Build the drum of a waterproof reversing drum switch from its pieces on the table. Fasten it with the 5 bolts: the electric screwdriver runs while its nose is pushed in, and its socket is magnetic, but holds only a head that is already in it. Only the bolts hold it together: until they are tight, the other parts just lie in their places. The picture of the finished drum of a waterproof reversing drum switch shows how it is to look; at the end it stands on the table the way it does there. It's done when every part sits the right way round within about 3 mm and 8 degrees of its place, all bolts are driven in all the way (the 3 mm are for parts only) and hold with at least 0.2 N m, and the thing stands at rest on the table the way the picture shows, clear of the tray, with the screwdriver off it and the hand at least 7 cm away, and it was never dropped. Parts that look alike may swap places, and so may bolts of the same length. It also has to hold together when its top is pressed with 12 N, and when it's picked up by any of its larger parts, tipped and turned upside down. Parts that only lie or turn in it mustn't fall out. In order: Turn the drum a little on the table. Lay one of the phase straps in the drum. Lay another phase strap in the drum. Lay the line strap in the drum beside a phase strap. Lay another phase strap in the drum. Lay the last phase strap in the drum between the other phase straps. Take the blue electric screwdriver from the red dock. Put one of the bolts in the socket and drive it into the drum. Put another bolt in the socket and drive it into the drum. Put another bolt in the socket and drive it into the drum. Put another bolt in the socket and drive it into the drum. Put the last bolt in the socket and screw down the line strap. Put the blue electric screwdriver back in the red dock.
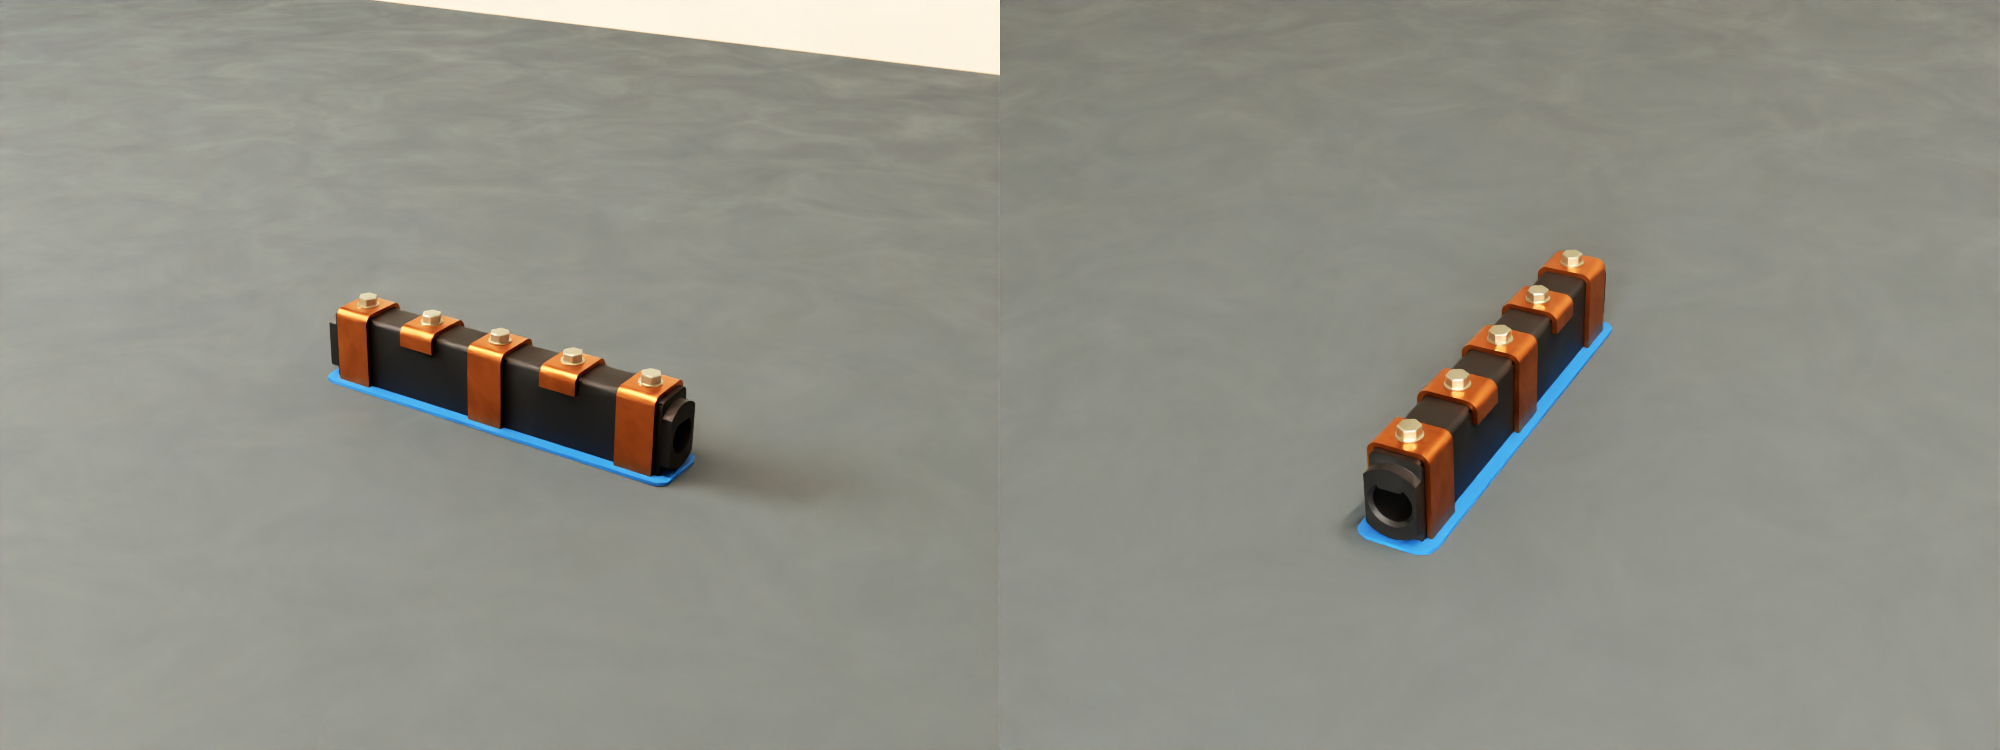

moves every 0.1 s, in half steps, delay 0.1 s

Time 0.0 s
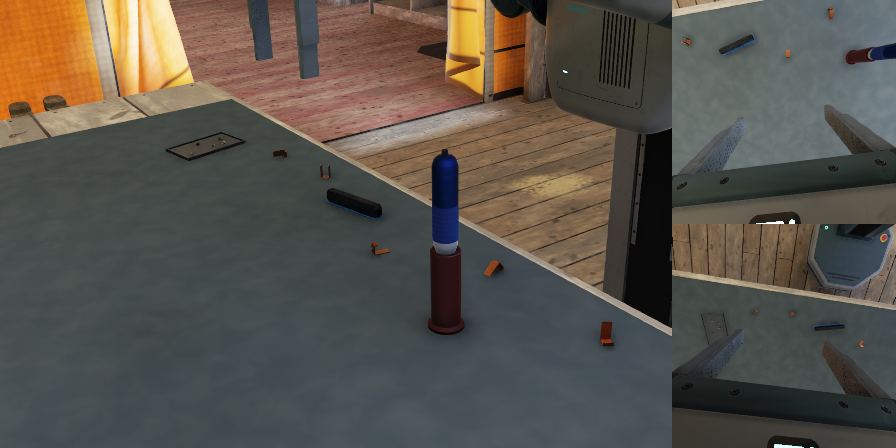C525 R481552623500600500551500414128e527493694 L479565522500600500551500414128e551525485

R503498499 L503498499
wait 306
R503498504500502500500
R501500510500506500500
R501504519497510501500
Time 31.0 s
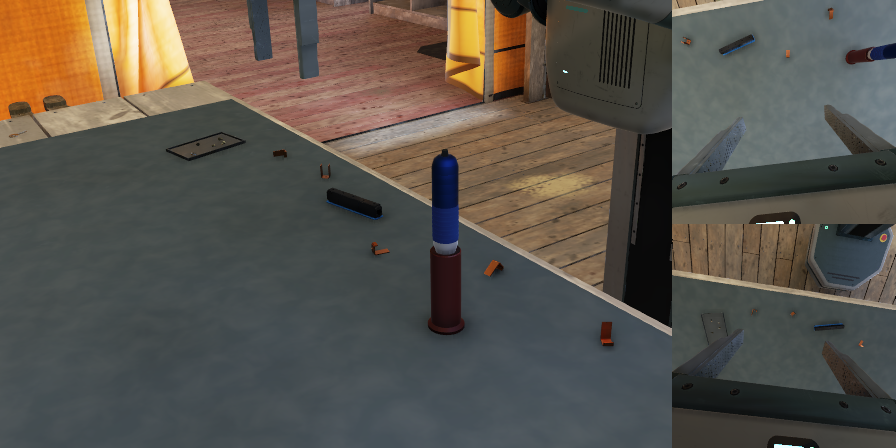C525 R481552623501600500551500414128e527493694 L479565522500600500551500414128e551525486

R501508528497516501500 L504498500
R500512537496520500500
R499516543496524498500
R499522547496530498500
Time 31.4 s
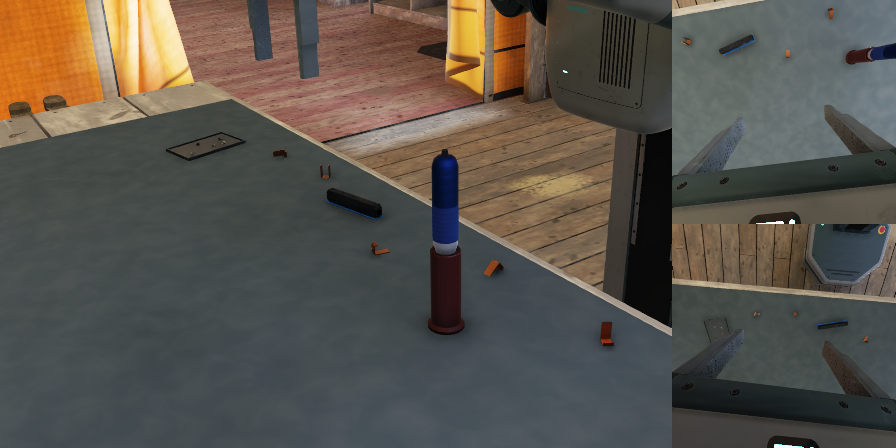C525 R480553627500600498544498410128e528496698 L479565522500600500551500414128e551525486

R499528552495534497500
R501536556493536496500e515548547
R502542558494538494500
R503550557492542493500
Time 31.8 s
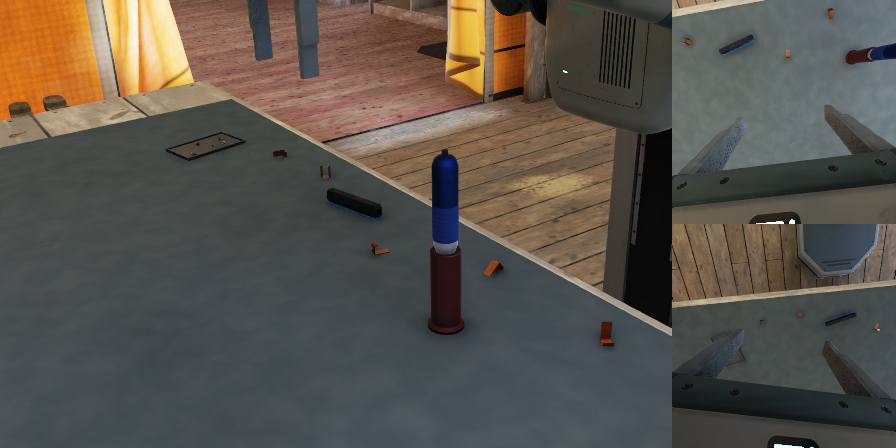C525 R480558636502600494526494404128e530503706 L479565522500600500551500414128e551525485

R505558553493544492500
R506566547492544489500
R507574538492544486500
R509580525492544486500e491602538
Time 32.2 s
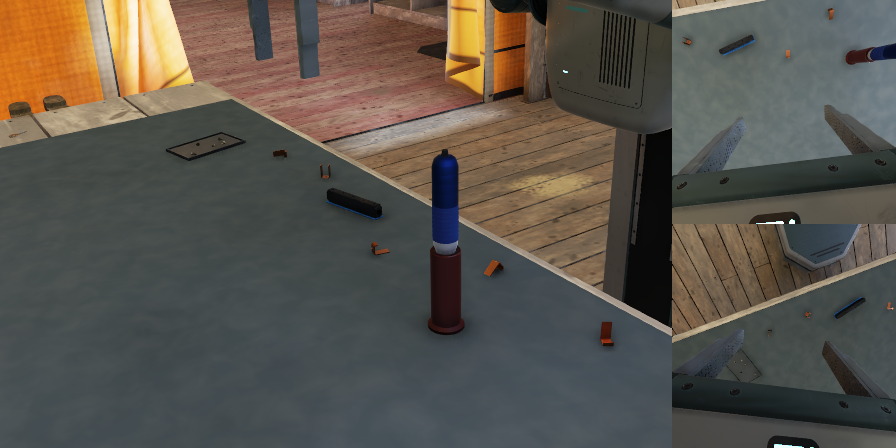C525 R480569646505599488498488401128e532520717 L479565522500600500551500414128e551525485

R511586513493542485500
R512590500493540483500e479612522
R514594487494538481500e471614511
R514594471494536481500e463620500
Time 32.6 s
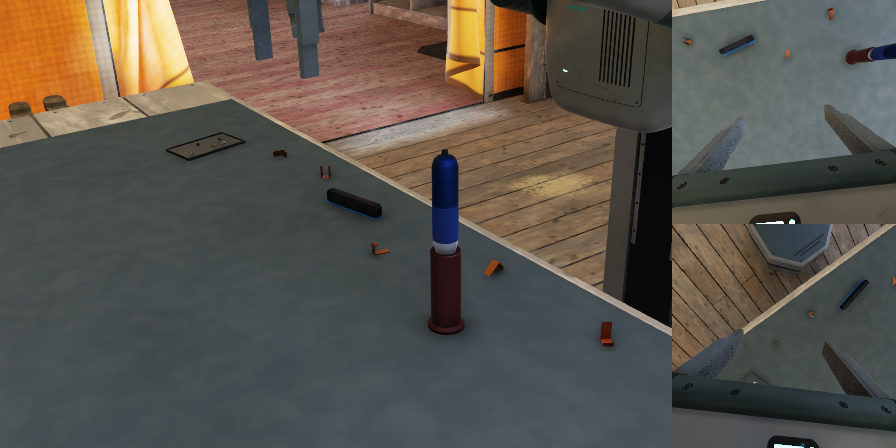C525 R481584648511598481472485405128e530538722 L479565522500600500551500414128e551525485

R513590455497534480500
R516588438499530481500
R517582427501526482500e440616465
R518576414501524485500e436606454 Le497502505
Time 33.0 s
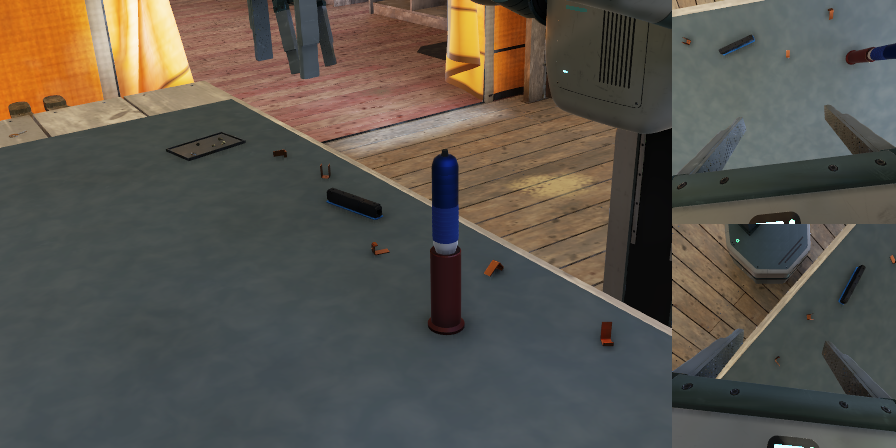C525 R483600640518596477452488413128e522558719 L479565522500600500551500414128e551525485

R518566405503520486500e433588443
R519556394507518488500e423586428
R521546384508516490500e416574415
R521538386510514494500e420558413
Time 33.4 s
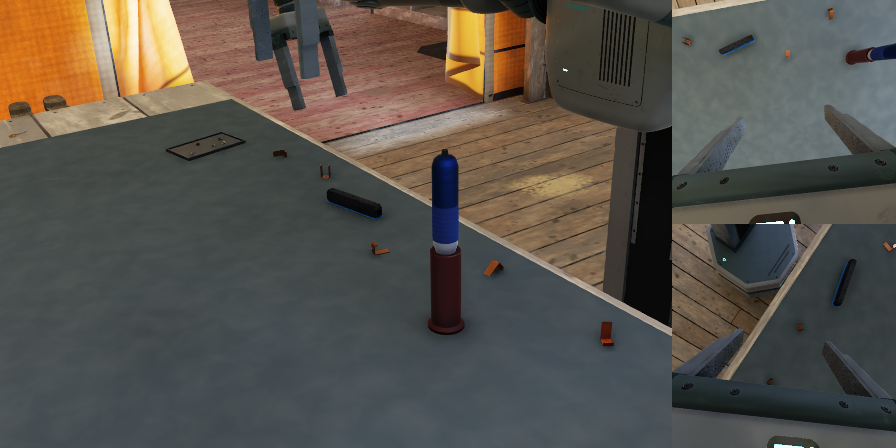C525 R486611627523594476442493418128e514569712 L479565522500600500551500414128e551525485

R524530390511512497500e424544410
R525520393512510500500e427532405
R524514397512508502500e430518402
R524510402512506507500e433508402
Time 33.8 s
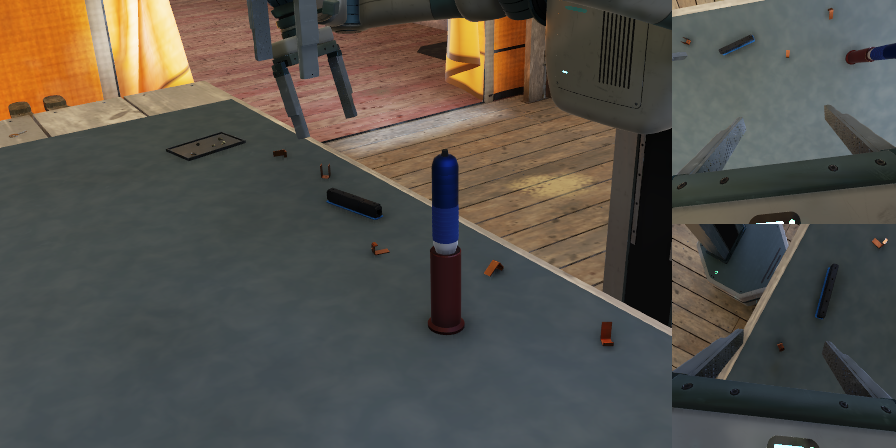C525 R489617608524595481436501423128e500577697 L479565522500600500551500414128e551525485

R525506409513506509500e438498405
R524500415512506511500e443492405
R522494423512506511500e450484409
R520494431511506513500e455478411
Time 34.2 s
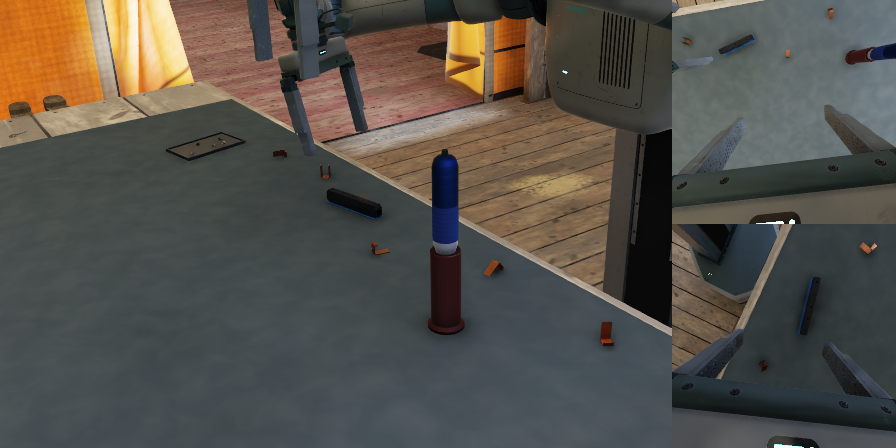C525 R493618593519597488433504425128e490578680 L479565522500600500551500414128e551525485

R518492437510506515500e463474418
R516492445510506515500e468472425
R516490454508504514500
R514492462508504514500e478472440
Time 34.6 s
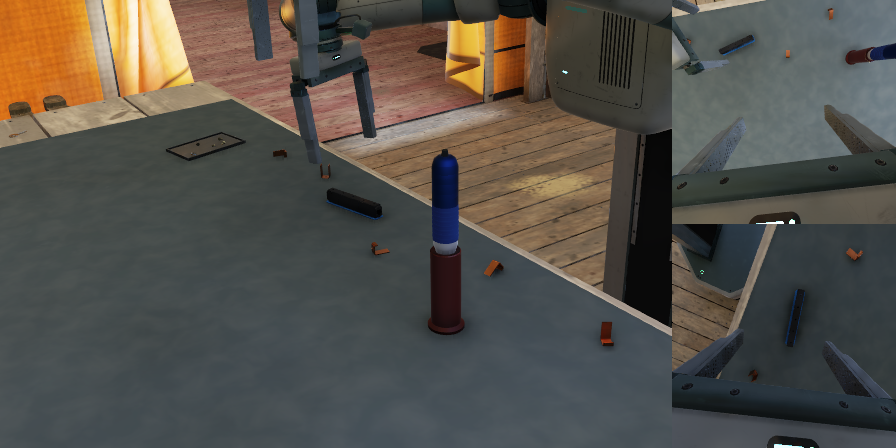C525 R496617581510599495430503429128e482572663 L479565522500600500551500414128e551525485

R511492467507504513500
R508492473505504512500e486474456
R507494479504502509500
R507494483
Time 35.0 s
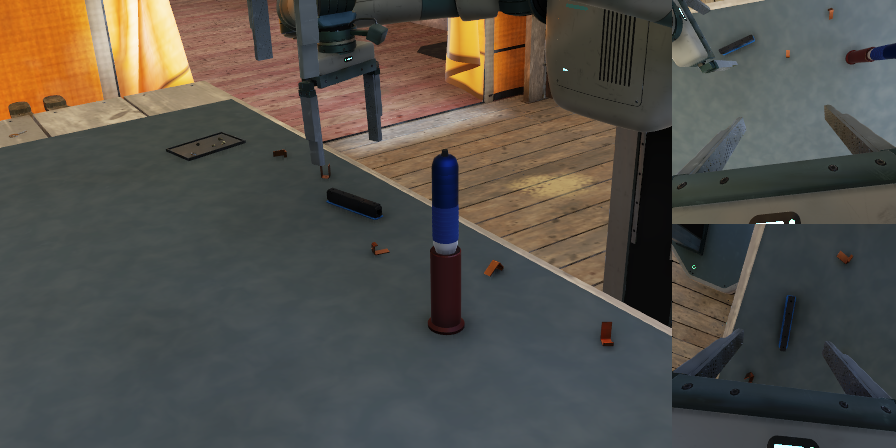C525 R498616576503600499428502430128e480569657 L479565522500600500551500414128e551524485

R506494489503500504500e493488483
R504496493501500503500
hold
R503496499
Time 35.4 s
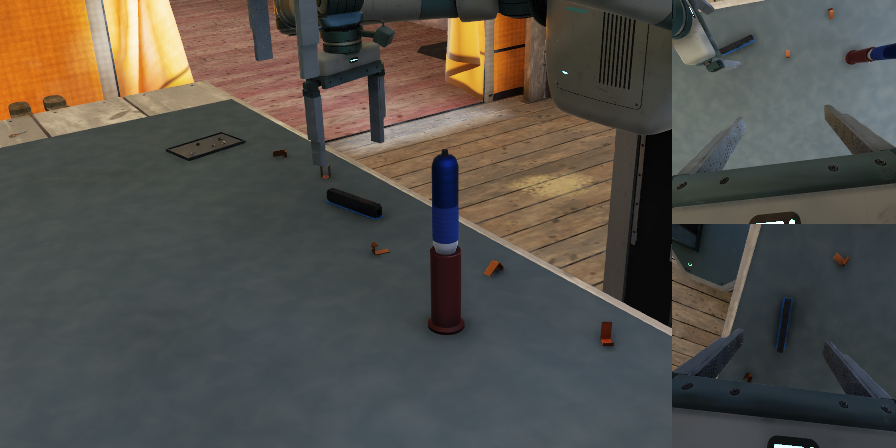C525 R498616574500600500428500430128e478567653 L479565522500600500551500414128e551525486

hold
hold
hold
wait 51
R503500499500500500460
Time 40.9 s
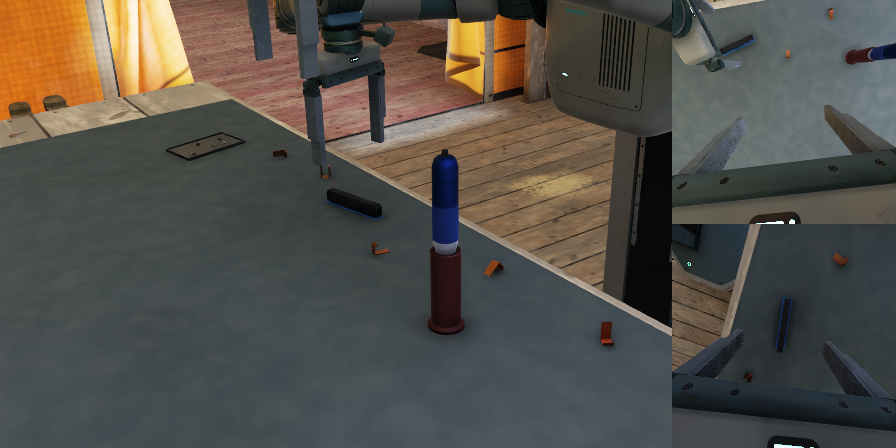C525 R498616574500600500428500430128e478567653 L479565522500600500551500414128e551525486

R503512499500500500460e501496503
R504526500500500500460e501492507
R504542500500500500460
R505556498500500500460
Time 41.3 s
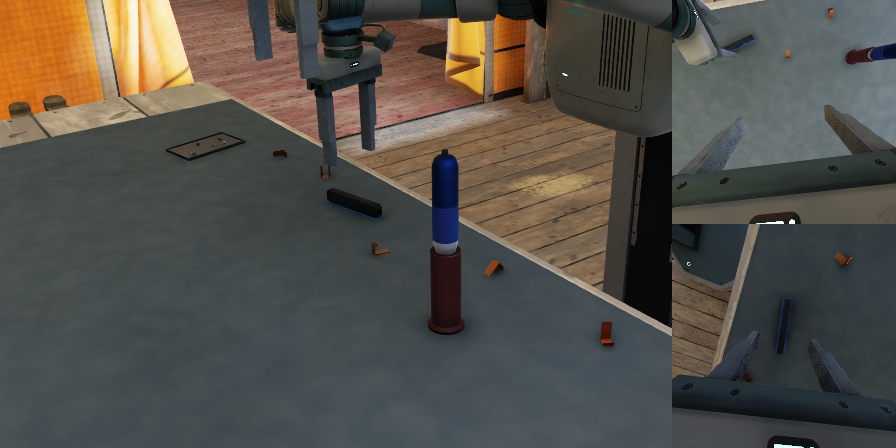C525 R498619574500600500428500430065e478566654 L479565522500600500551500414128e551525486

R505562498500500500484
R506566501
R504560500
R503556499e506528506
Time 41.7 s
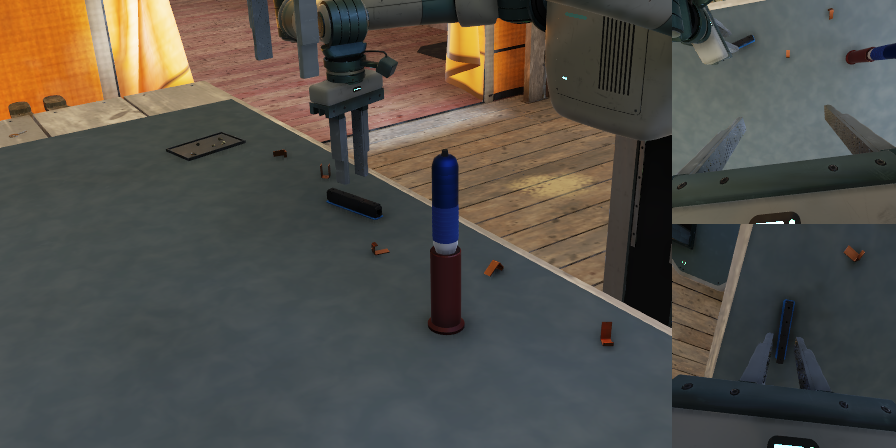C525 R499629574501600500428501430034e479570654 L479565522500600500551500414128e551526487

R503548499
R501540498
R503534499
R500528500
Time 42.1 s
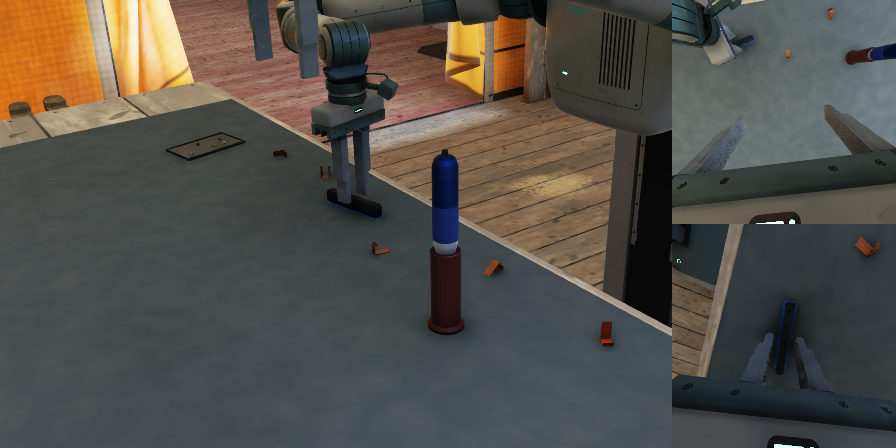C525 R499638574500600500428501430034e480575655 L479565522500600500551500414128e551525486

hold
hold
R503500499
hold
R503498499500500500484
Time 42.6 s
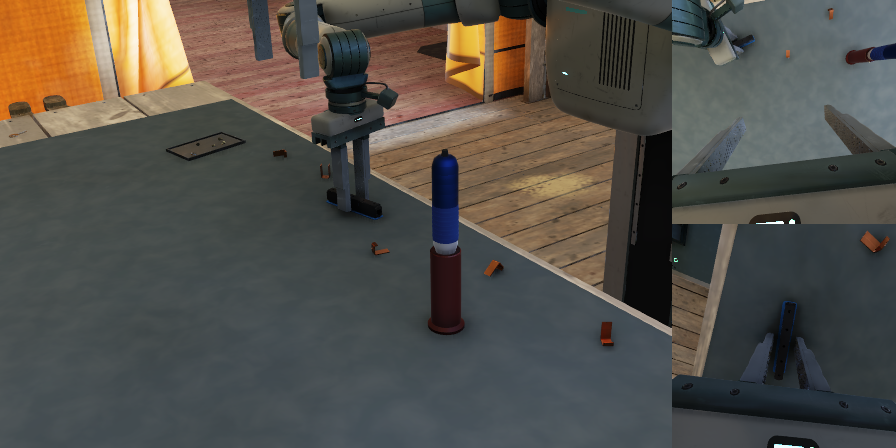C525 R499641574500600500428500430034e480577655 L479565522500600500551500414128e551525486

hold
hold
hold
R503498499499500502491
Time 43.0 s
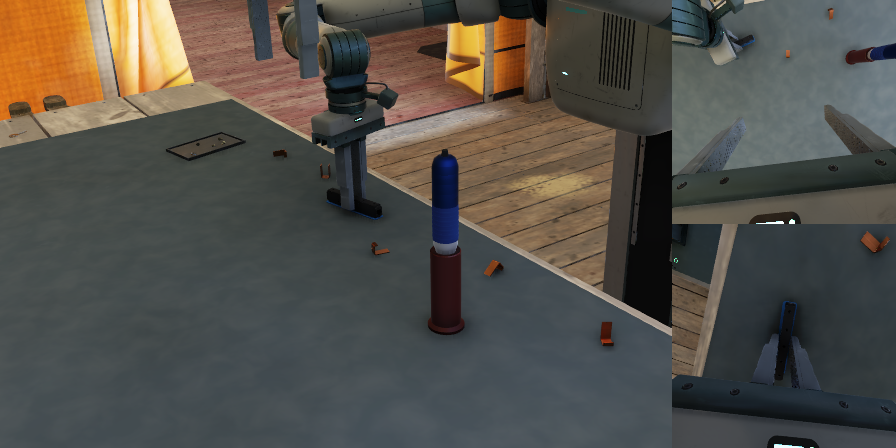C525 R499641574501600500428501430018e480577655 L479565522500600500551500414128e551525486

hold
hold
R503498499500500500500
R503498499500500500495
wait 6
R503492499500502500500
R503486499500504500500
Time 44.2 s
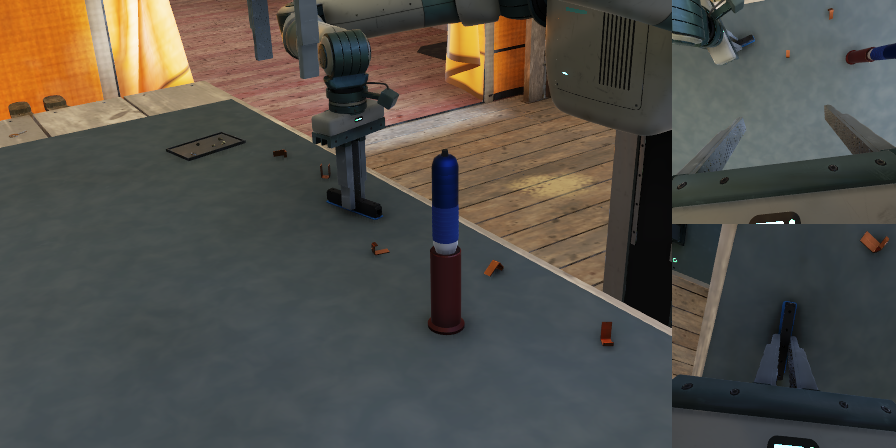C525 R499641574500600500428500431014e480577656 L479565522500600500551500414128e551525486

R501484498500512500500
R501488498500522500500
R501494498500538500500
R503498499500550500500
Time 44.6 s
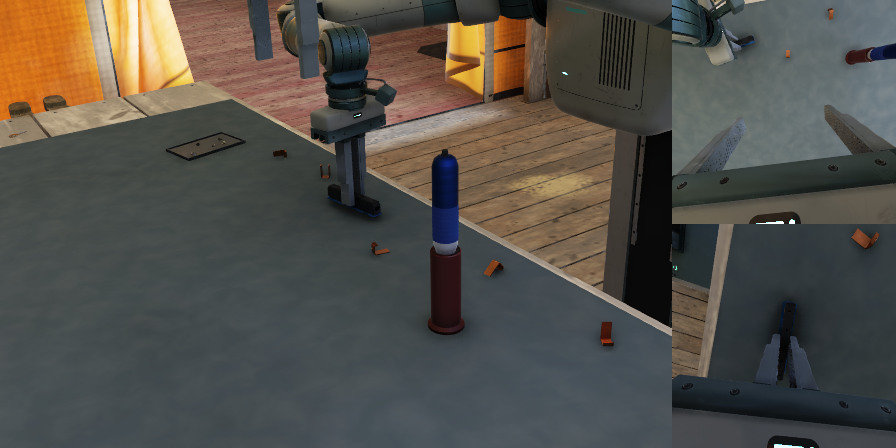C525 R499639573500600500423500436014e480576655 L479565522500600500551500414128e551525486

R502498501500562500500
R502498501500566500500
R502498501502564501500
R503498499502556501500
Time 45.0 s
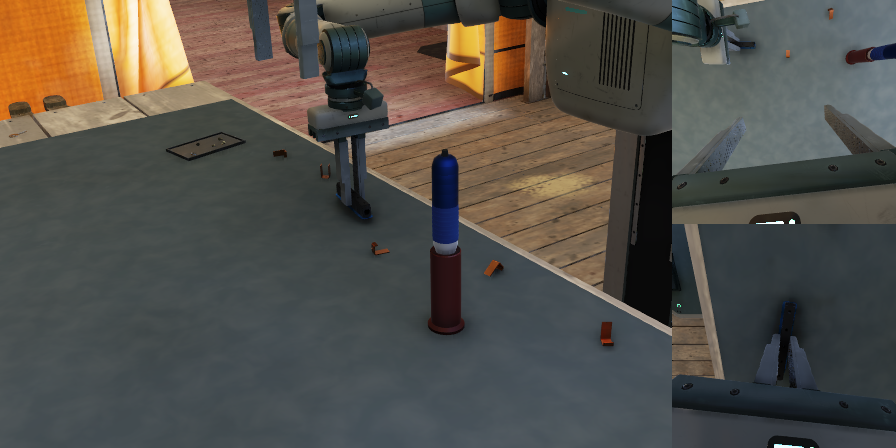C525 R499639574500600500406500467014e480577656 L479565522500600500551500414128e551525486

R503502499502540501500
R503506499500524500500
R504508500
R504508500e501500503
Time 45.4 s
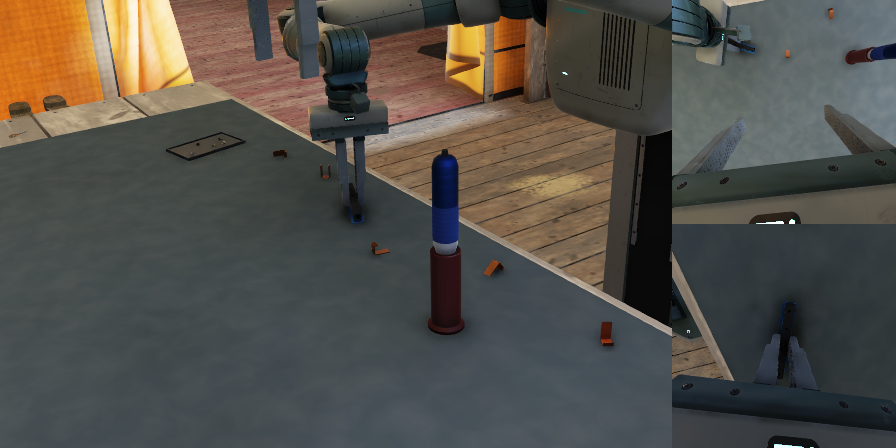C525 R499640573500600500401500490014e480579655 L479565522500600500551500414128e551525486

hold
R504504500500500500500
hold
hold
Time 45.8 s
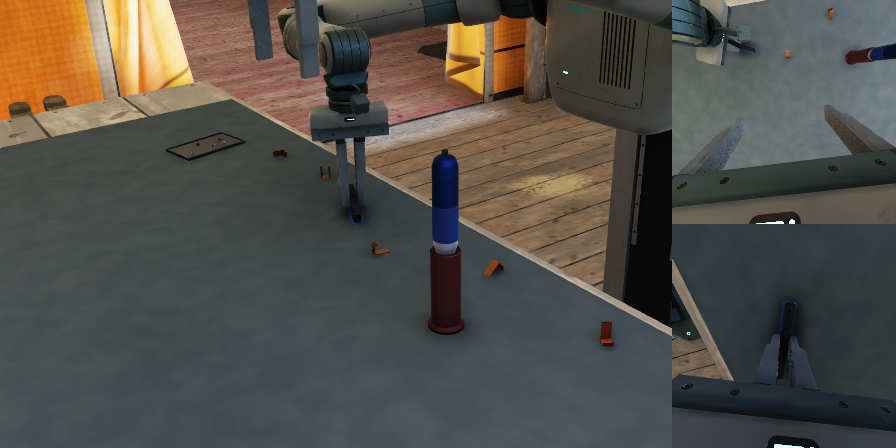C525 R499640573500600500400500490014e480578655 L479565522500600500551500414128e551525486

hold
hold
hold
hold
hold
hold
hold
hold
hold
hold
hold
hold
R504504500500500500500
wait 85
R503504499500500500520
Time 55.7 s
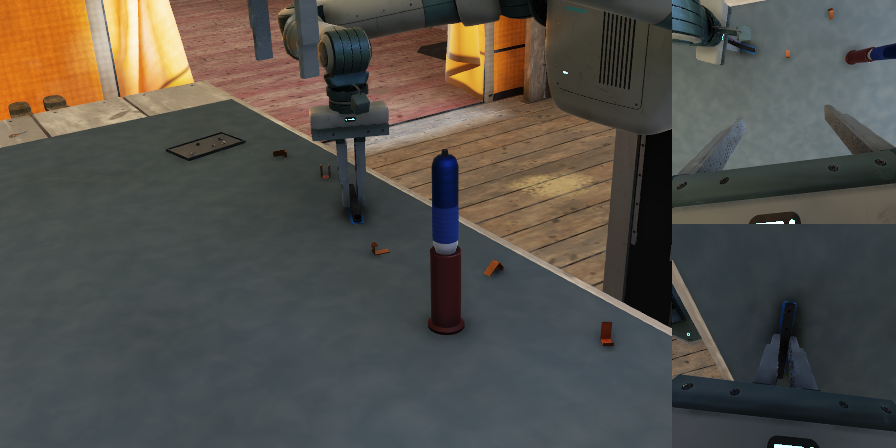C525 R499640573500600500400500490014e480578655 L479565522500600500551500414128e551525486

hold
hold
hold
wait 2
R502496501
